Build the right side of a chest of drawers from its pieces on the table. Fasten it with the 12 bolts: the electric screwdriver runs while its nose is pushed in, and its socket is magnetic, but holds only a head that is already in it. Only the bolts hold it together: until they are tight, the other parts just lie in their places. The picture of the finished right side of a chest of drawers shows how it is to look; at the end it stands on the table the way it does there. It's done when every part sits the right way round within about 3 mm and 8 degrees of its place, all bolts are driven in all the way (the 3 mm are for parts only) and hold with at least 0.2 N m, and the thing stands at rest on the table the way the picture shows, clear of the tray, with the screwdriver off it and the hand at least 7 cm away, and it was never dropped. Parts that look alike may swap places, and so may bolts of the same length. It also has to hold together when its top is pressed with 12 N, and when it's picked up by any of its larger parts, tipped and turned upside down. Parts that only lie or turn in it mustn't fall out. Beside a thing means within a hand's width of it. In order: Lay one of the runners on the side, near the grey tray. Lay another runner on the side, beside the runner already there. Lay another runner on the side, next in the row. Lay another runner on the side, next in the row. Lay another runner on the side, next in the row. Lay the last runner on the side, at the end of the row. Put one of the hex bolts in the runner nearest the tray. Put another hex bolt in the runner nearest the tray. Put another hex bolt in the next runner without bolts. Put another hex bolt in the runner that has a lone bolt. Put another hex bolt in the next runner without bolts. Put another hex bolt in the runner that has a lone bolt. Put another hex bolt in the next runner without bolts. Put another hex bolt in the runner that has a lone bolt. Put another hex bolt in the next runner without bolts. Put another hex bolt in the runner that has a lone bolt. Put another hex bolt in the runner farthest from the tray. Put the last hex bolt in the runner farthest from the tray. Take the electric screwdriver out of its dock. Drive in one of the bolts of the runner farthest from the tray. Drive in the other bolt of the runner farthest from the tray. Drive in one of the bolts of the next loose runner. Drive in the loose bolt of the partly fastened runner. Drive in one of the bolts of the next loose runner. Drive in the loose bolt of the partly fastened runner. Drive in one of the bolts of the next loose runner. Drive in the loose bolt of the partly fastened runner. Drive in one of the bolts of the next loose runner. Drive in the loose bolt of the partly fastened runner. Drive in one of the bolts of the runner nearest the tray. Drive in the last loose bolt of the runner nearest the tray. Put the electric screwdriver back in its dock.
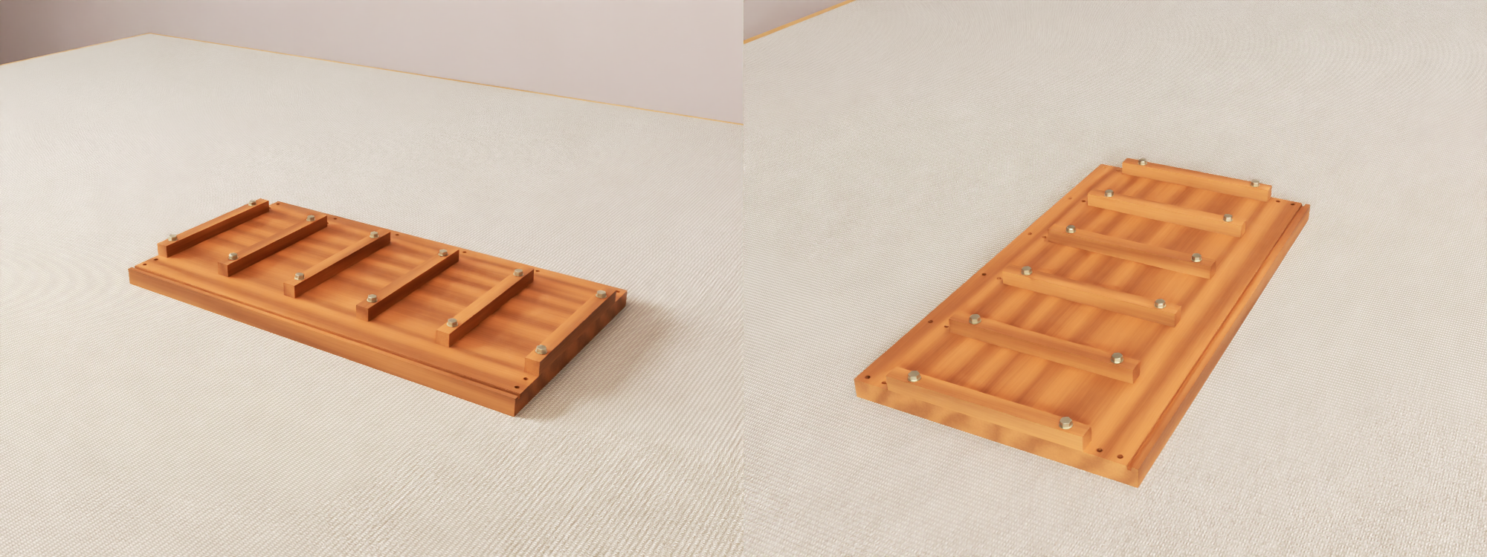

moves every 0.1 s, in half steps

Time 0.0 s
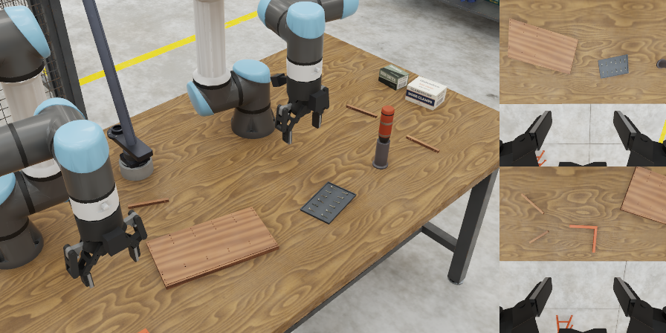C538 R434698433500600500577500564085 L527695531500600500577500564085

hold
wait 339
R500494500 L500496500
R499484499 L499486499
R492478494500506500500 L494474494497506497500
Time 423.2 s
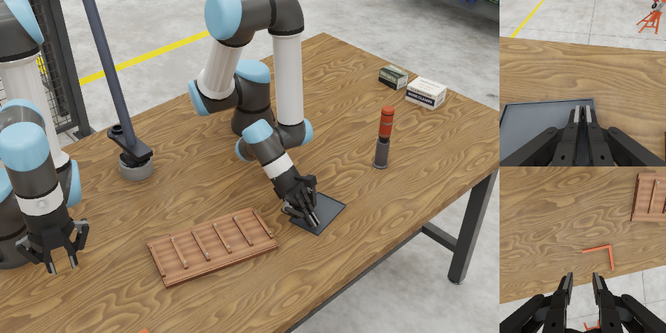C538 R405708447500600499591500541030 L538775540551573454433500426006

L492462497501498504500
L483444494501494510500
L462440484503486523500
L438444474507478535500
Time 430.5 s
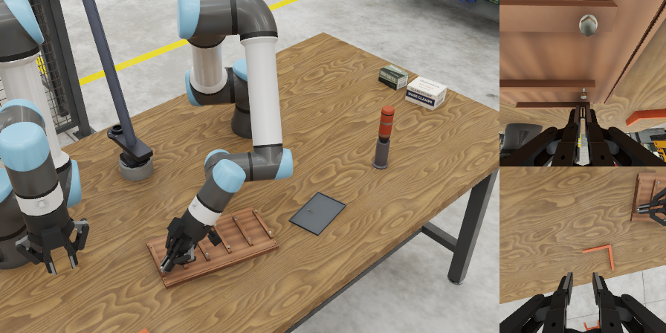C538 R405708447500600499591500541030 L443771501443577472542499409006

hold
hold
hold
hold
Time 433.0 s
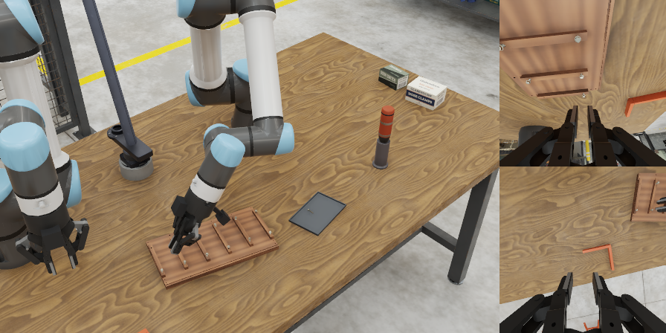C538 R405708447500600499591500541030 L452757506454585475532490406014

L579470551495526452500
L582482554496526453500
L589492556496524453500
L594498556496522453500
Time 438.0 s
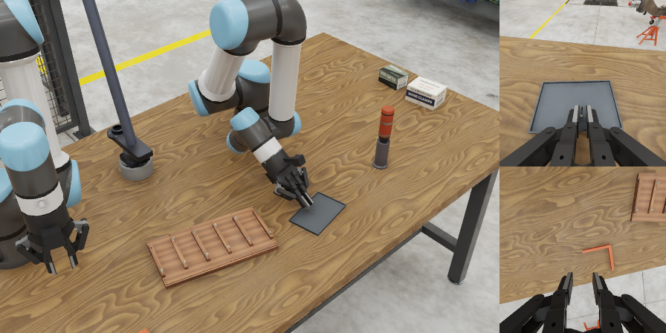C538 R405708447500600499591500541030 L535773556558564450435500424010

L504516499500498500500
L501512499
L501508499
L500504500
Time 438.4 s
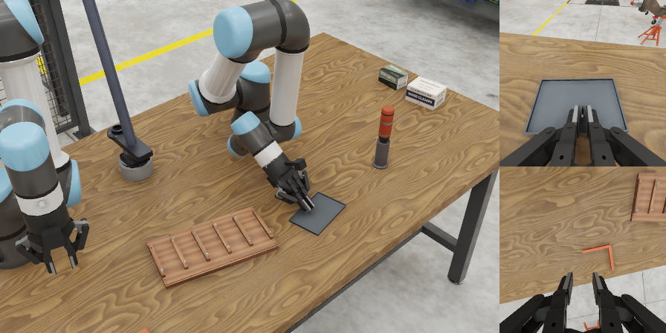C538 R405708447500600499591500541030 L536775556559564451436500423010

L500502500
hold
hold
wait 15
L500502500500500500495
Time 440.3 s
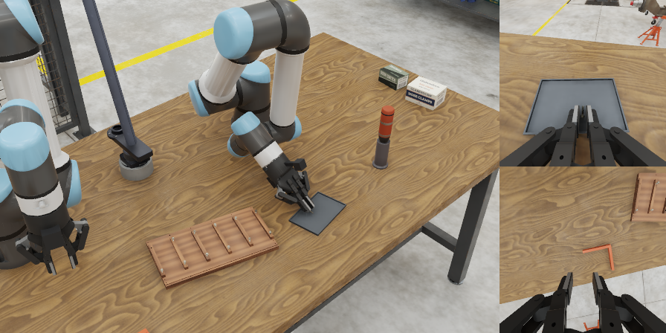C538 R405708447500600499591500541030 L536775556559564451436500423010

L500502500500500500495
hold
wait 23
L500494500
L500484503
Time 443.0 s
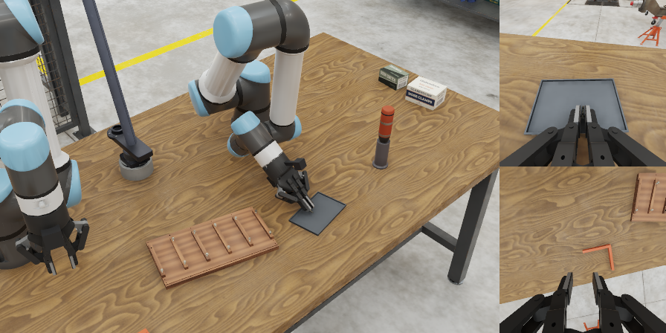C538 R405708447500600499591500541030 L536775556559564451436500423006

L494466500501498504500
L486448494503494508500
L465442487503488520500
L438446480504480533500
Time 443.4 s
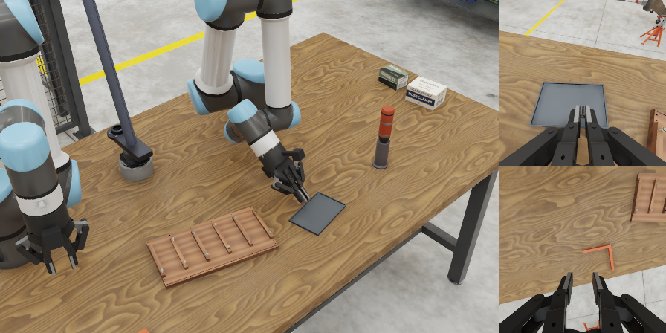C538 R405708447500600499591500541030 L530764554555571455442494419006

L418454477507474541500
L408464476508474542500
L404474474508474542500
L404482471507474544500
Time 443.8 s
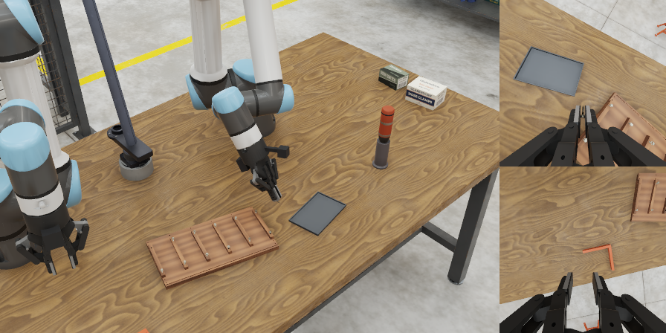C538 R405708447500600499591500541030 L510757548539587468463483409006

L404488468507476544500
L400492467507478541500
L398492466505478540500
L401494468505478540500
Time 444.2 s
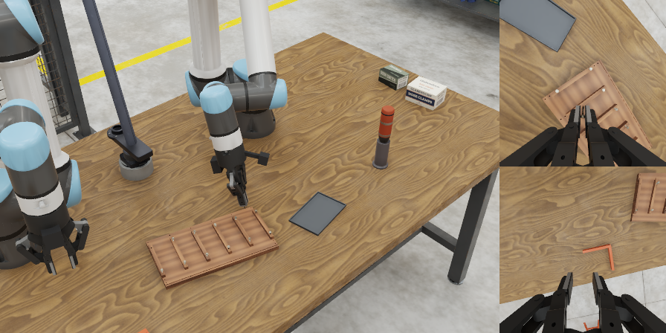C538 R405708447500600499591500541030 L488755541517596477486479403006

L401496468507476541500
L401500466507476541500
L401504463505478542500
L400508464505476542500
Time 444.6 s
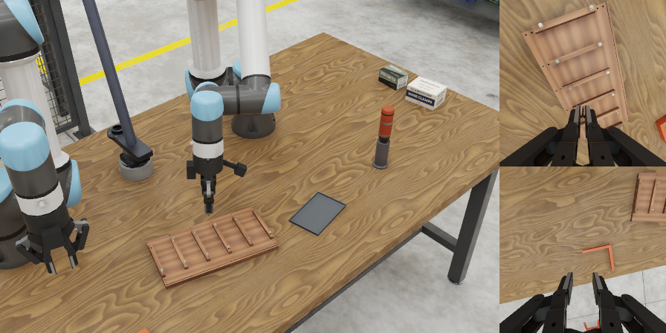C538 R405708447500600499591500541030 L467754533492598482510483402006

L403510464504476541500
L404514463504476544500
L405522464504474547500
L407528466504472547500
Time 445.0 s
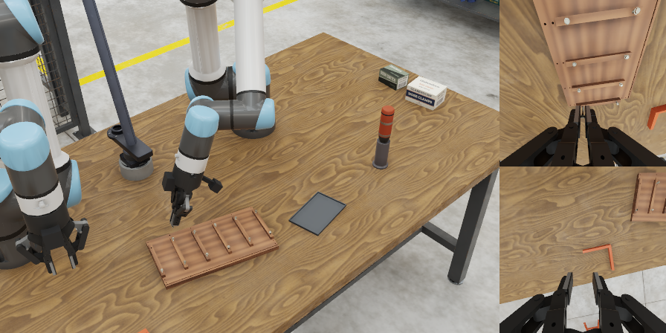C538 R405708447500600499591500541030 L445757526466592481533493406006

L420538473503476542500
L446550480503480534500
L469552486501486524500
L486540491499496513500
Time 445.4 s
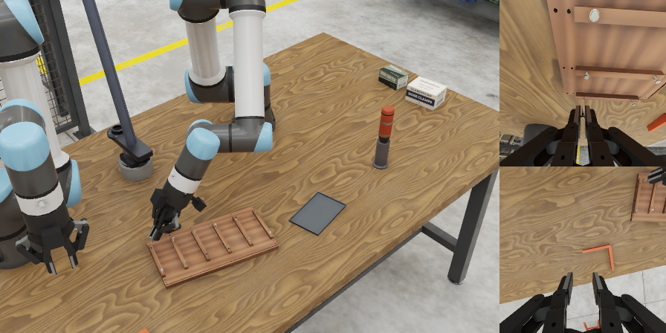C538 R405708447500600499591500541030 L434766522451584478545504411006

L496528496
hold
hold
hold
hold
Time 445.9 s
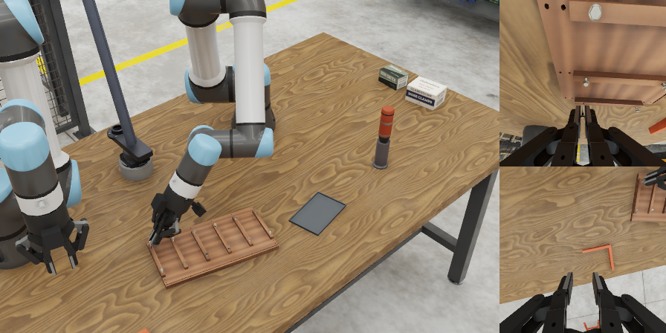C538 R405708447500600499591500541030 L434769521449583478545503411006

hold
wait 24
L500502500
L500504500
L500504500
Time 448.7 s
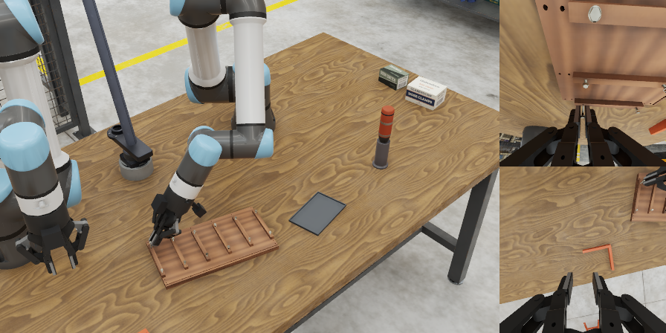C538 R405708447500600499591500541030 L434769521449583478545503411006

L500504500
hold
L500502500
L500502500
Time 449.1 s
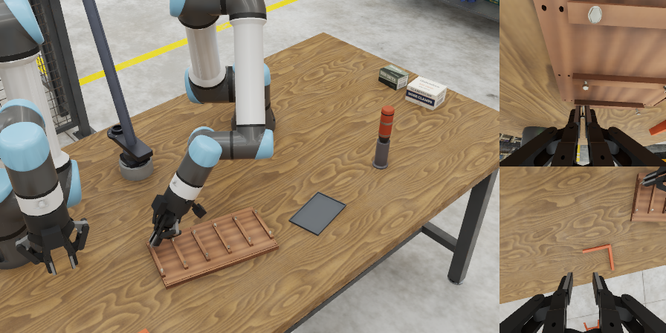C538 R405708447500600499591500541030 L434770521449583478545503411006

hold
L500502500
hold
hold
L497502500
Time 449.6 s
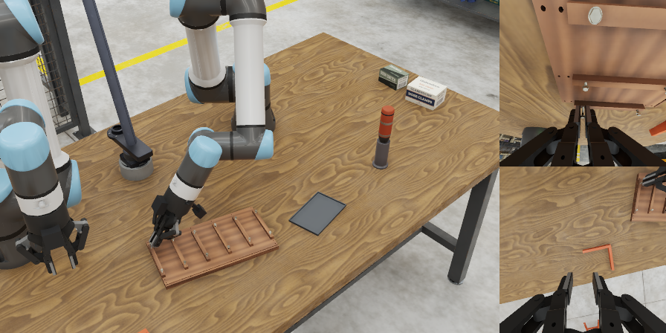C538 R405708447500600499591500541030 L434770521449583478545503411006

hold
L500502500
hold
hold
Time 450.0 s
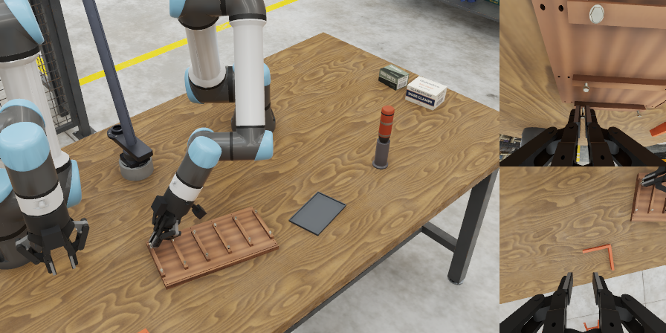C538 R405708447500600499591500541030 L434771521449583478545503411006

hold
hold
hold
hold
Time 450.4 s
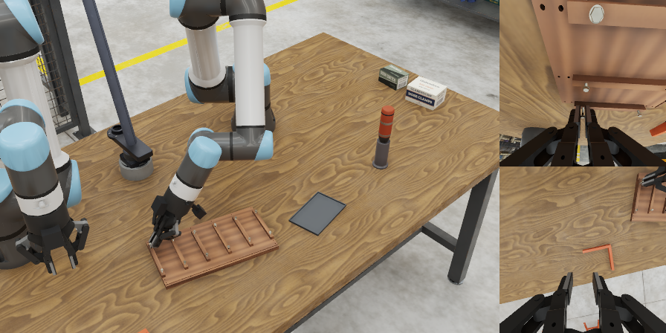C538 R405708447500600499591500541030 L434771521449583478545503411006

hold
hold
hold
hold
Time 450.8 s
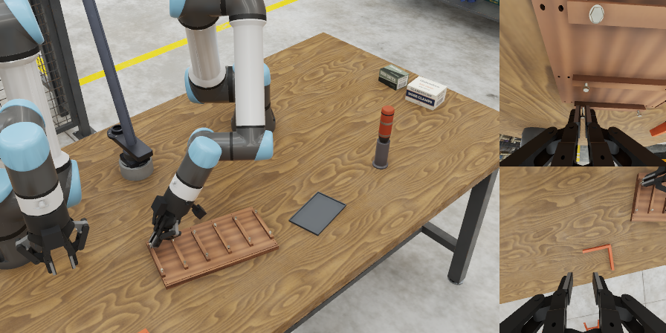C538 R405708447500600499591500541030 L434771521449583478545503411006

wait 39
R500496500
R501488501 L499502501500498500500
R504478507504504499500 L500502500
R508470517513512499500
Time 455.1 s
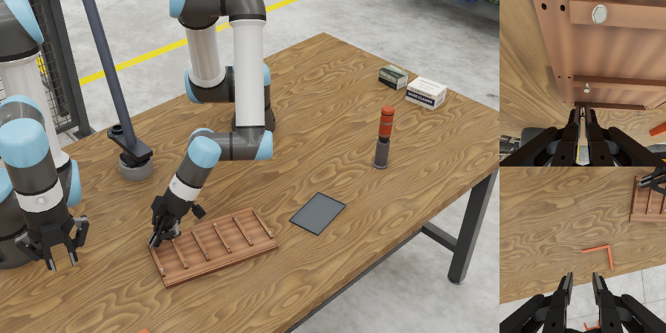C538 R406706448501600500592499540030 L434771521450583477546503411006

R514476531523520497503 L501500499500500500508
R524498550533528493503
R531522562540534492490 L500496500
R534540571540536492500 L501486501
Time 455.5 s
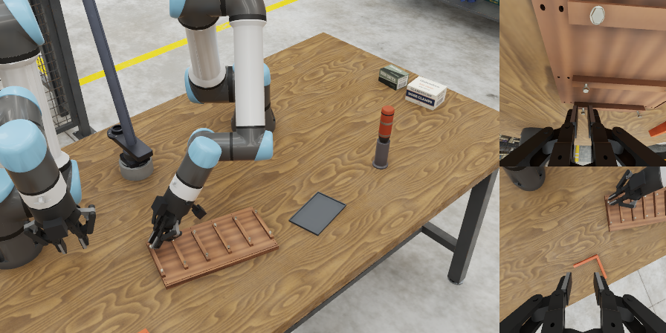C538 R411705458507598521598489519027 L434771521450583477546503411014

R534552574540536492492 L506470503
R532556572537534492500 L511452506501498499500
R531560571537532492495 L525440514504494499500
R532564572537532492500 L548434526507486496500
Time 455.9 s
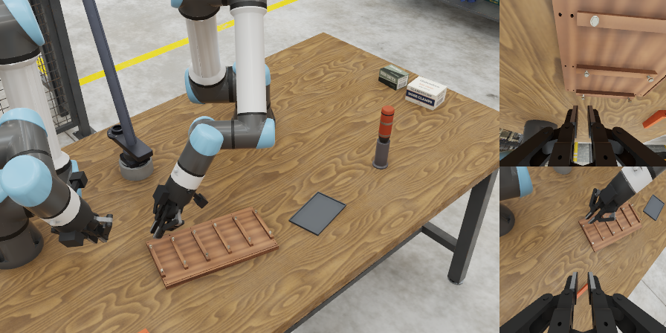C538 R418717474520588543598483490015 L437761523451584477548504412014

R532568572534532492496 L565438534509482494500
R529568569533532493500 L576444540510480496500
R529568567533530493500 L582454543511480494503
R529572567534530492500 L583460544510480493500
